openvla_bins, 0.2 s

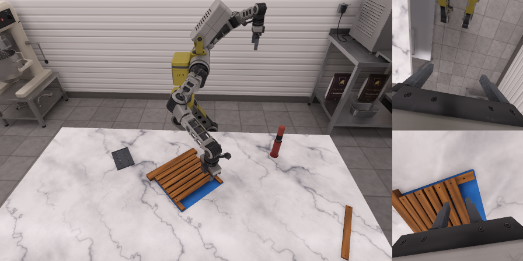R 61 222 1167, -5 66 75, 53 66 -54, 37. L 372 -549 1500, 1 76 65, 6 -65 76, 110. Base. Camera 987, -1 -76 -65

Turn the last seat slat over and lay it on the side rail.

130 132 120 128 170 153 85 128 128 128 128 128 128 255 128 128 128
